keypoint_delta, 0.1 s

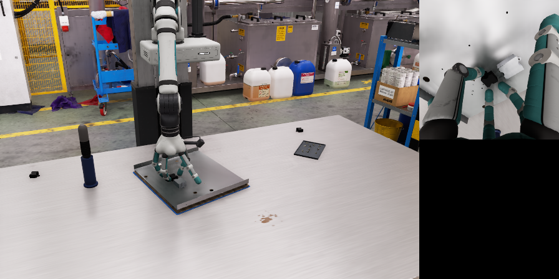R -127 616 1101, 0 100 -1, -83 -1 -55, 39, tips 0 -28 147, 111 -36 130, 16 22 146, -16 22 146, -111 -36 131. Base. Camera 650, 0 40 91, 100 0 0

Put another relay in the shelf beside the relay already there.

R500499500504499502496499497i501500499m500500501r500500500l497500497 B500500500
